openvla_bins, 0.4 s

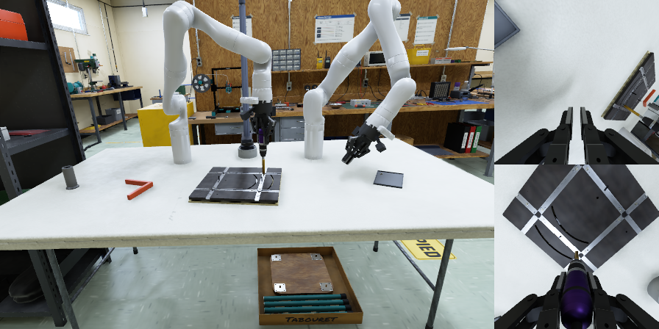R 62 -103 1063, 4 94 33, -58 -24 78, 31. L 399 -26 1072, -55 79 28, -76 -33 -56, 11. Camera 430, -4 -94 -33

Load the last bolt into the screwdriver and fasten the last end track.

128 128 128 128 128 128 63 153 126 128 166 67 73 33
